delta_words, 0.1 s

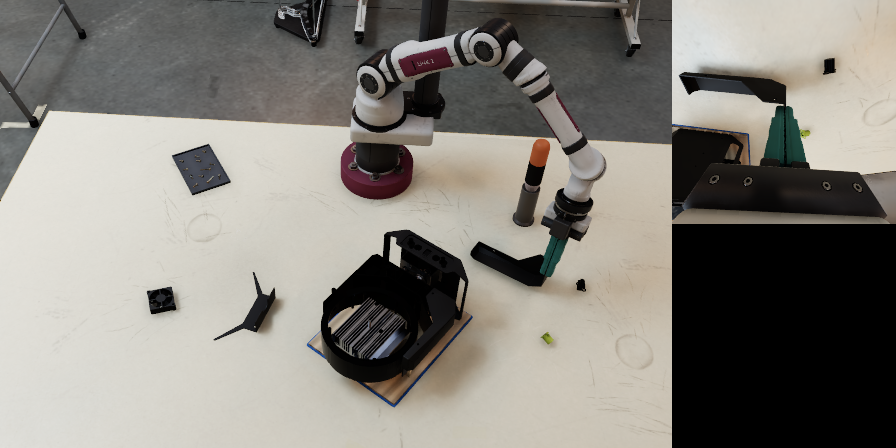R 419 1199 987, -15 96 -22, 82 0 -57, 1. Camera 1267, 0 73 68, 100 0 0

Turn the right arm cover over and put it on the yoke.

R left 2 up 28 near 1 cw 1 close 1
